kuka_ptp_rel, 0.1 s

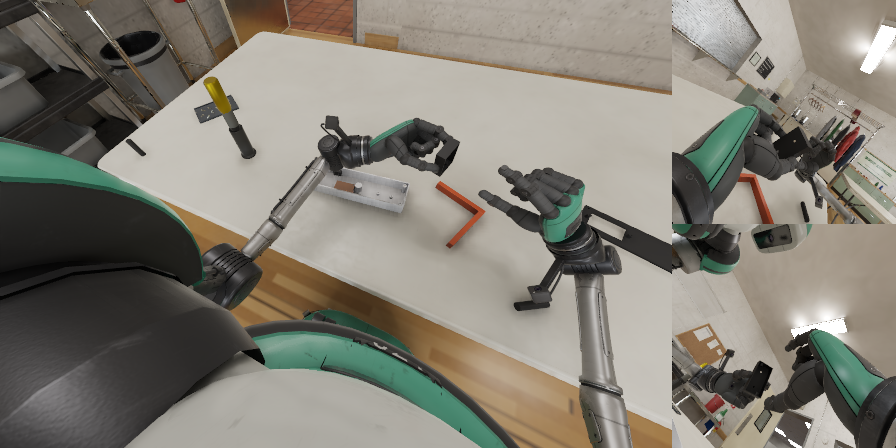R joints 11 18 -5 91 143 -80 -119, 441 -91 190, 34 94 1, -33 11 94, 57, tips 15 -2 124, 15 97 125, 6 43 74, -10 40 66, -22 39 60. L joints 19 13 -11 93 113 -61 -11, 475 6 190, -34 -94 0, -88 32 -34, 19, tips 14 -23 124, 14 -70 125, 6 -45 63, -10 -43 56, -22 -42 51. Torso joints 229. Base. Head 26 54. Camera 124 31 501, 41 25 -88, 43 -90 -6

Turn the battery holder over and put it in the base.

R: PTP_REL {A1 0.84, A2 -0.49, A3 -1.52, A4 -0.35, A5 -0.22, A6 1.20, A7 -0.72}
R: GRIP(57.2)
L: PTP_REL {A1 0.00, A2 0.02, A3 -0.02, A4 0.11, A5 -0.04, A6 0.05, A7 0.08}
L: GRIP(4.2)
